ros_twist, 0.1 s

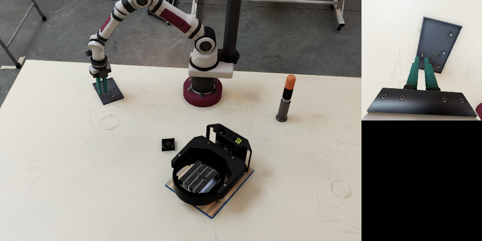R 57 -429 38, 5 -4 -100, -62 78 -6, 13. Camera 1338 30 1267, -68 -6 -73, -9 100 0

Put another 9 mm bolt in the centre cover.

twist: {linear: {x: -0.037, y: -0.027, z: -0.041}, angular: {x: 0.00, y: 0.00, z: 0.00}}
gripper: {position: 0.013}
